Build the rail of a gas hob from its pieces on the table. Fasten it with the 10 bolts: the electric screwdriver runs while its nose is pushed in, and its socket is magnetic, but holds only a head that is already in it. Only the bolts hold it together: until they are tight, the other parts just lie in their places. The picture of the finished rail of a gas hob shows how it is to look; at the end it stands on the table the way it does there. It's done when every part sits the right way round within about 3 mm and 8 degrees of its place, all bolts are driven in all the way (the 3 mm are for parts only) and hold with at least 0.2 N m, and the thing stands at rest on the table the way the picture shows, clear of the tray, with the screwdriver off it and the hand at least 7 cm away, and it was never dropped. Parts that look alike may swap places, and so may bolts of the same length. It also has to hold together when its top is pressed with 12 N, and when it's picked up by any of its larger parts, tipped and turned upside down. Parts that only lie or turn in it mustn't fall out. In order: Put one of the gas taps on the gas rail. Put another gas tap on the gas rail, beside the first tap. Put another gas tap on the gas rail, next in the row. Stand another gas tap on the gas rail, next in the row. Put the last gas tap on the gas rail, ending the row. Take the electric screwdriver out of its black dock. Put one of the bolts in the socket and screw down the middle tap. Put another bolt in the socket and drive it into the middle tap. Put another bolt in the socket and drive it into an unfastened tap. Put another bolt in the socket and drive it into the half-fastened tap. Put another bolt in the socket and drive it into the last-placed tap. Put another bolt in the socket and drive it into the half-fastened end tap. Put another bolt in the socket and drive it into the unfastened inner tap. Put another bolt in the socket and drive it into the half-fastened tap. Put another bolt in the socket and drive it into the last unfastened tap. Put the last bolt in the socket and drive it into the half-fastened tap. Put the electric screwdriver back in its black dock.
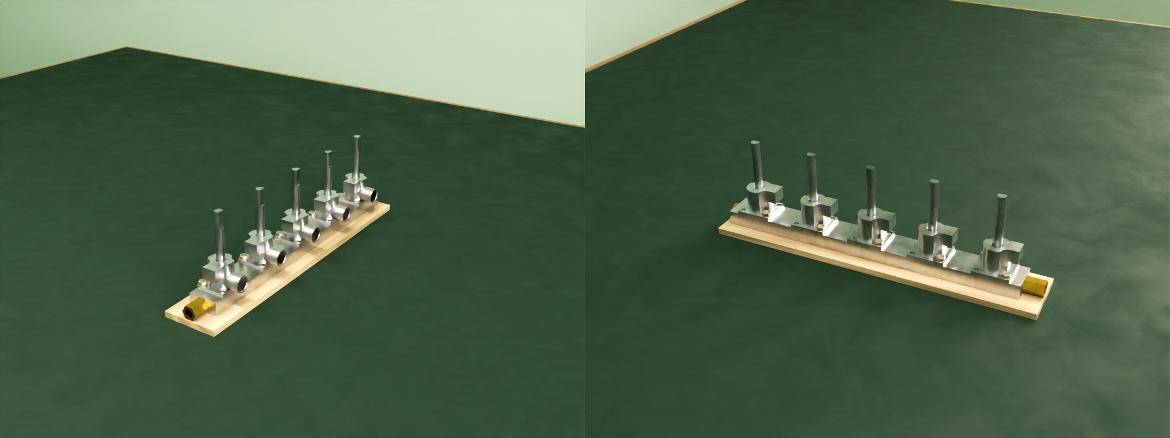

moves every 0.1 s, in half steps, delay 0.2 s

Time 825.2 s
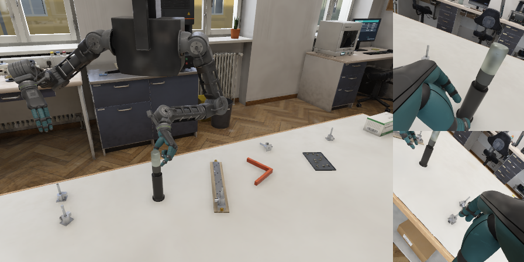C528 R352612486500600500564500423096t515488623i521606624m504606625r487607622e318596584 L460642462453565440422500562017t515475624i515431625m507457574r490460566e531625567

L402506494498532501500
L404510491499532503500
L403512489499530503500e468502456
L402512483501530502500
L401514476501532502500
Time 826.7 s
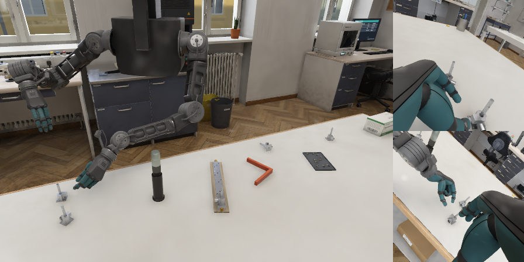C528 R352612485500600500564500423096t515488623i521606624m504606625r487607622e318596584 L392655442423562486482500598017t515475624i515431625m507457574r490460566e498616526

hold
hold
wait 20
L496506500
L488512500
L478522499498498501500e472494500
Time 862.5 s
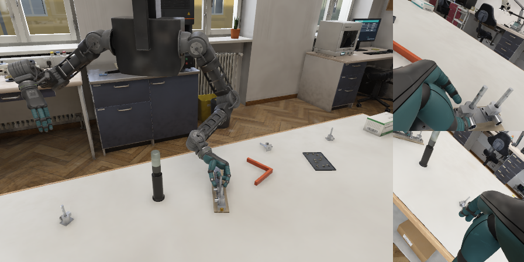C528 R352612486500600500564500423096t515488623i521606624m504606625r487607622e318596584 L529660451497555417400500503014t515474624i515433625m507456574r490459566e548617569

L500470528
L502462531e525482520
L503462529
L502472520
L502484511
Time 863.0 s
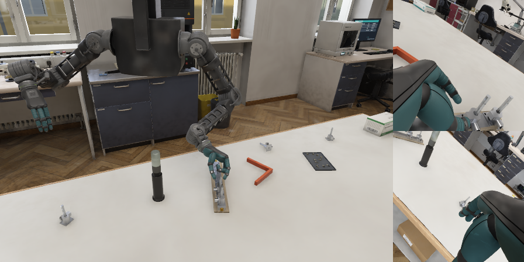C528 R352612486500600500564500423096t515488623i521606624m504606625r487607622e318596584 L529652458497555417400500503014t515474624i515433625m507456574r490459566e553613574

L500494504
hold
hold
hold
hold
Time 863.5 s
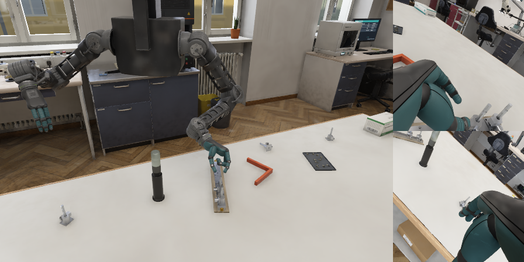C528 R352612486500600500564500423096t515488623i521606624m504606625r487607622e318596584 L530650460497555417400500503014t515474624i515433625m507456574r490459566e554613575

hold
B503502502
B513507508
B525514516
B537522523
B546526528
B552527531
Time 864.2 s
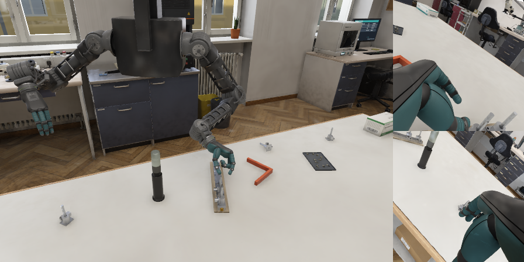C528 R360612472500600500567500426096t515488623i521606624m504606625r487607622e323596569 L539650454501555417400500499014t515474624i515433625m507456574r490459566e559613570

B554527532
B553525530
B547521527
L499500503502500499500 B538516523
B527510516
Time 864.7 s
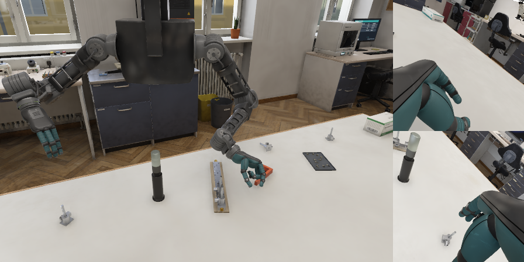C528 R386612433500600500575500434096t515488623i521606624m504606625r487607622e337596526 L566649435510555417401500488014t515474624i515433625m507456574r490459566e572613554

B514505508
L496504505500500500500
hold
hold
hold
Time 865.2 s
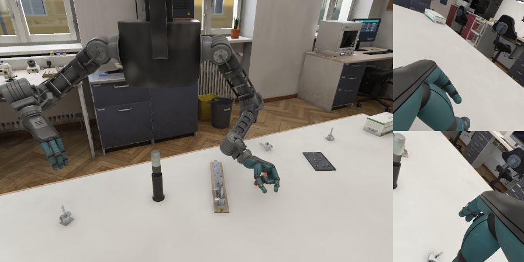C528 R392612425500600500577500436096t515488623i521606624m504606625r487607622e341596515 L572650432513556418401500485014t515474624i515433625m507456574r490459566e575613550

hold
hold
hold
hold
hold
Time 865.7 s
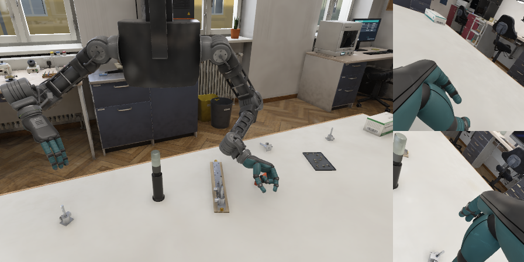C528 R392612425500600500577500436096t515488623i521606624m504606625r487607622e341596515 L572650432513556418401500485014t515474624i515433625m507456574r490459566e574613550

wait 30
Lt500502500i500498500
L509498508505500497500
L520494519513500495500
L540488537526500492500
L559482554537500488500e551452521
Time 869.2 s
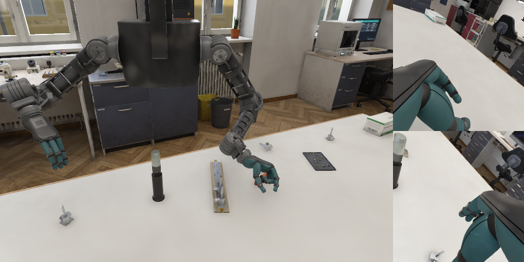C528 R392612424500600500577500436096t515488623i521606624m504606625r487607622e341596515 L573649433513558419401502485017t515475624i515431625m506456574r490459566e576611551

L571482563542500485500
L576488564545500486500
L577492566547500489500e554434517
L576490567547500489500
L577490569547498489500
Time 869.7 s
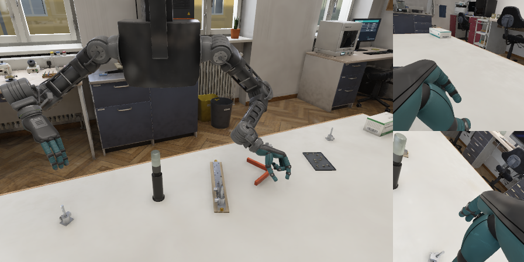C528 R392612424500600500577500436096t515488623i521606624m504606625r487607622e341596515 L593646451522583448402519490017t515476624i515431625m506456574r490459566e590596557

L576496572546498492500e534432515
L574498568543498494500
L576498564541496495500
L576500564542496497500e513460515
L576502567541496499500
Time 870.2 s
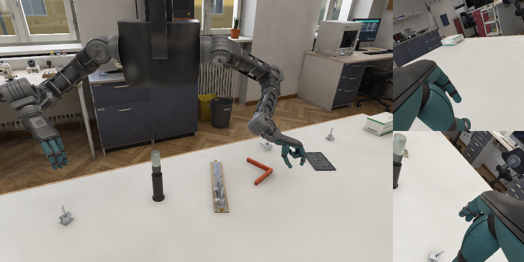C528 R392612424500600500577500436096t515488623i521606624m504606625r487607622e341596515 L613646471528595485404529499017t515476624i515431625m506456574r490459566e598580562

L579504570539496500500e483504535
L582504570537494500500e471526538
L578504571535494501500e471528530
L577502569534496503500e478520522
L578504568533496504500e482516517
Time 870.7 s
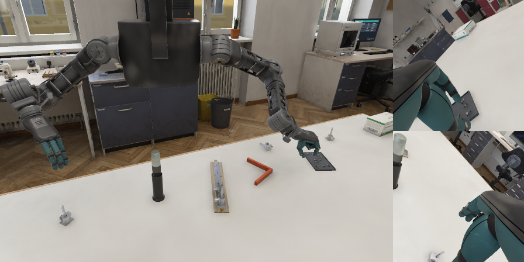C528 R392612424500600500577500436096t515488623i521606624m504606625r487607622e341596515 L633646489528594517404528504017t515476624i515431625m506456574r490459566e595580570

L579506570531494505500e489512509
L579506570529494506500e490514503
L579506572527494507500
L580508574526494508500e503498498
L582508575523496508500e500506493
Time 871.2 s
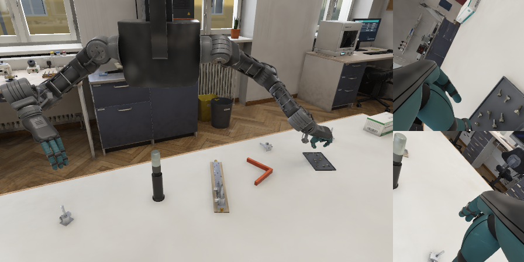C528 R392612424500600500577500436096t515488623i521606624m504606625r487607622e341596515 L656648511520586547402519506017t515476624i515431625m506456574r490459566e592583572

L581512573521494509500
L577520573519494510500
L579520572519496510500
L579518570517496509500
L574518564513496511500
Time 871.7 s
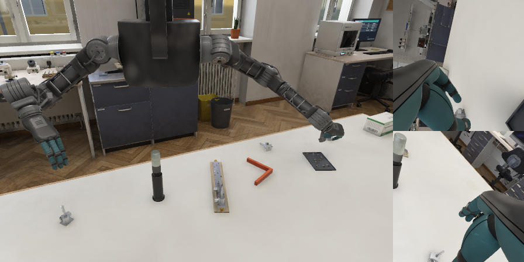C528 R392612424500600500577500436096t515488623i521606624m504606625r487607622e341596515 L675651530510577563401510504017t515476624i515431625m506456574r490459566e594582568

L568518558510496510500
L556514544508498507500
L539508531506500503500
L521504516503500501500
L507502505500500500500
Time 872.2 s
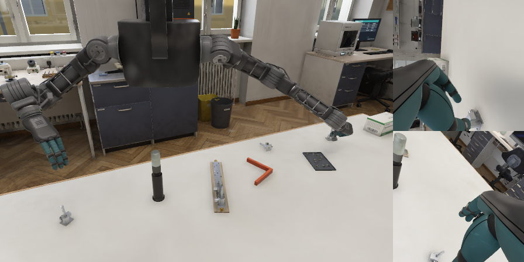C528 R392612424500600500577500436096t515488623i521606624m504606625r487607622e341596515 L692655545501570572400501501017t515476624i515431625m506456574r490459566e599582557

hold
hold
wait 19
L499502503
L501508509
L499518519501502502500
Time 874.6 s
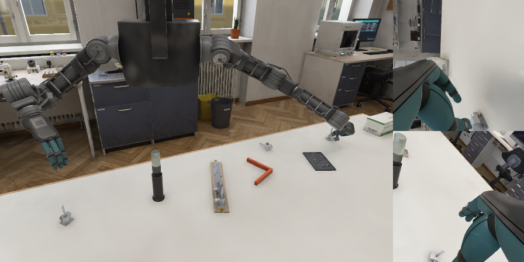C528 R392612424500600500577500436096t515488623i521606624m504606625r487607622e341596515 L694655547501569572400500501017t515476624i515431625m506456574r490459566e599582557

L498526529
L498528533500502500500
L502524527
L501520522
L500516516
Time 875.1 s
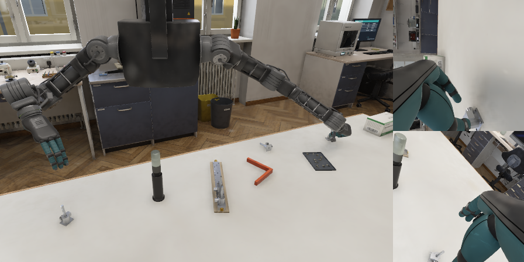C528 R392612424500600500577500436096t515488623i521606624m504606625r487607622e341596515 L694660553501569572400500502017t515476624i515431625m506456574r490459566e598584558

L499512514
L499508510
L500504504
L501502502
hold
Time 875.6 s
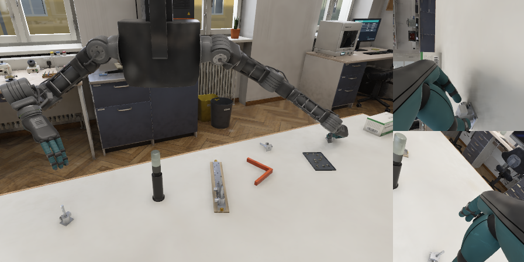C528 R392612424500600500577500436096t515488623i521606624m504606625r487607622e341596515 L694664557502569572400500502017t515476624i515431625m506456574r490459566e597585558

hold
Lt500496500i500504500
hold
Lt500496500i500504500
Lt500497500i500504500
Lt500497500i500504500
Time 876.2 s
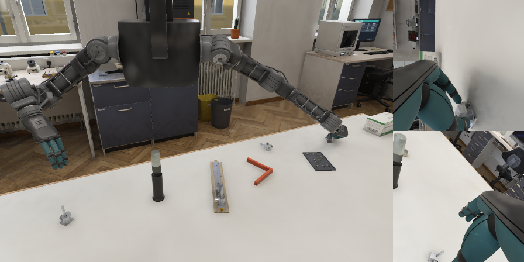C528 R392612424500600500577500436096t515488623i521606624m504606625r487607622e341596515 L694664557502569572400500502012t515472624i515434625m506456574r490459566e597586558

Lt500497500i500504500
Lt500497500i500504500
Lt500497500i500504500
Lt500497500i501504500
Lt500502500
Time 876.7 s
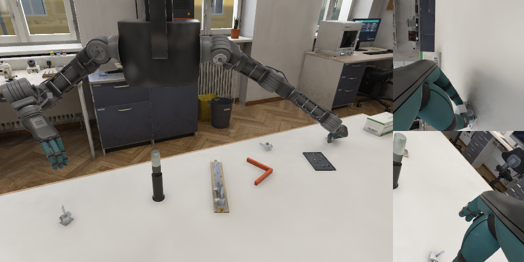C528 R392612424500600500577500436096t515488623i521606624m504606625r487607622e341596515 L694664557502569572400500502006t515468624i516440625m506456574r490459566e597585558

Lt500495498i501505498m500500499
Lt501488497i502511496m500500497r500500497
Lt501482494i502515494
L500494500m500500497r500500497e505490504
L503488501t502483494i502515494m500500497r500500497
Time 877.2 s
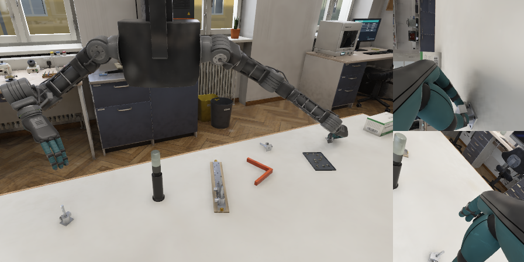C528 R392612424500600500577500436096t515488623i521606624m504606625r487607622e341596515 L694664557502569572400500502003t515467624i517442625m506456572r490459564e597585558

L504472502t503484495m500500497
L499458503m500500497r500500497
L499458503m500500497r500500497
L500468500m500500497
L499482498m500500497r500499498
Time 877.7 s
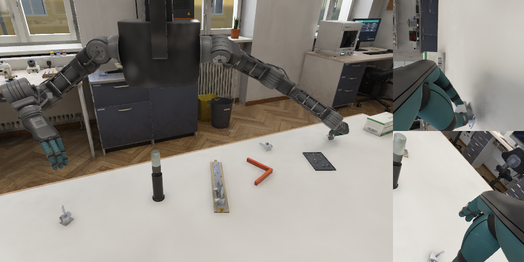C528 R392612424500600500577500436096t515488623i521606624m504606625r487607622e341596515 L694657557502569572400500503003t515467624i516442625m507456568r490459560e598580563

Lm500500497r500499498
Lm500500497
Lm500499498r500499499
hold
Lr499499499
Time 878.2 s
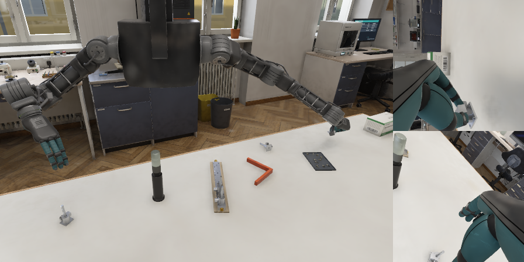C528 R392612424500600500577500436096t515488623i521606624m504606625r487607622e341596515 L694654557502569572400500502003t515467624i516442625m507455563r490458556e598579564

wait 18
Li502514495
Lt503483494
hold
hold
B498499496
Li503515494 B492497488
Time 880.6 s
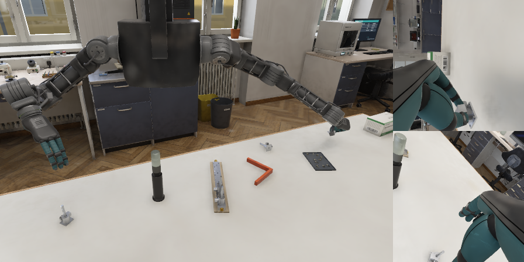C528 R392612424500600500577500436096t515488623i521606624m504606625r487607622e341596515 L694654557502569572400500502003t515466624i516442625m507455563r489457555e598579564

B485495477
B477492466
B471488455
B465484446
B460481438
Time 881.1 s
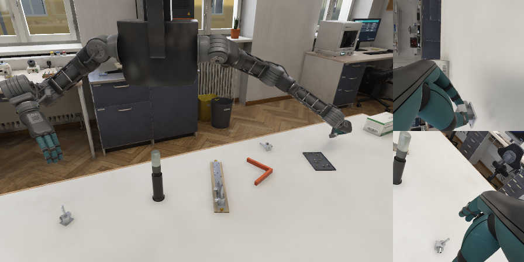C528 R380612438500600500571500430096t515488623i521606624m504606625r487607622e335596536 L692654546507569572401500510003t516466624i517442625m507455563r489457555e596579560

B456477432
B453473427
B452468423
B453464421
L498502501500502500500 B454462420
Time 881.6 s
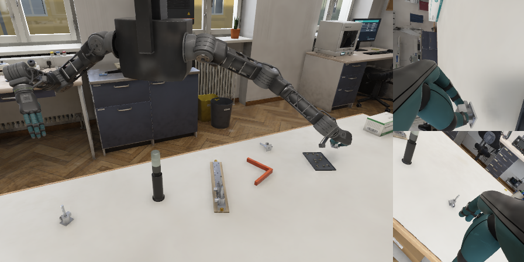C528 R345612485500600500552500415096t515488623i521606624m504606625r487607622e325596595 L674654514525569568406500535003t516466624i517442625m507455563r489457555e583579550

Lt503484495 B457460421
B462458424
B467459429
B471462434
Lt503484494 B477465441
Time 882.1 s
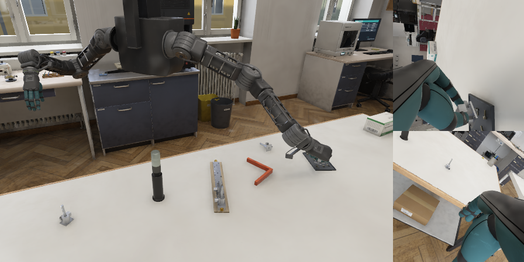C528 R312612549500600500525500403096t515488623i521606624m504606625r487607622e324596658 L634654481544569558421500561003t516466624i517442625m507455563r489457555e558579542

B482469450
B486475460
B491481470
B495488480
B498495491
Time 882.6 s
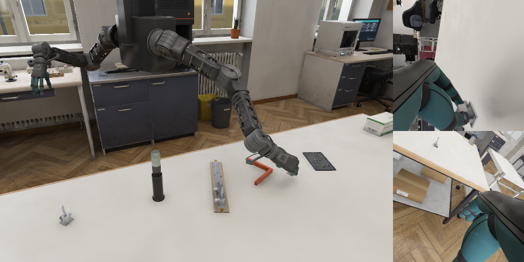C528 R296612595500600500505500400096t515488623i521606624m504606625r487607622e328596694 L598655464555569548434500576003t517466624i517442625m507455563r489457555e538579539

hold
Li501514495
hold
hold
hold
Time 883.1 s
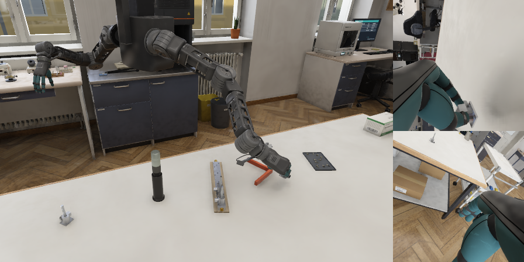C528 R295612598500600500503500400096t515488623i521606624m504606625r487607622e328596697 L596654462555569547436500577003t517466624i516442625m507455563r489457555e536579538

hold
hold
hold
Lt502484495
hold
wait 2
